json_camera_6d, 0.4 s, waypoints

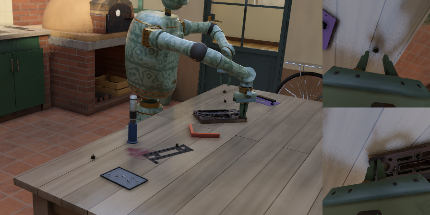R 426 37 2099, -4 95 31, -97 3 -23, 7. L 418 -157 2628, -4 95 31, -90 -17 40, 40. Base. Camera 692, 5 -95 -30
{"right": {"position": [0.426, 0.037, 2.099], "rotation": [0.228, 0.309, -0.923, -0.973, 0.029, -0.230], "gripper": 0.007}, "left": {"position": [0.418, -0.157, 2.628], "rotation": [-0.428, 0.260, -0.865, -0.903, -0.165, 0.397], "gripper": 0.040}, "base": [0.000, 0.000, 0.000]}

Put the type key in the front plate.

{"right": {"position": [0.429, 0.009, 2.090], "rotation": [0.228, 0.309, -0.923, -0.973, 0.030, -0.230], "gripper": 0.011}, "left": {"position": [0.418, -0.157, 2.627], "rotation": [-0.428, 0.260, -0.866, -0.903, -0.165, 0.397], "gripper": 0.040}, "base": [0.000, 0.000, 0.000]}
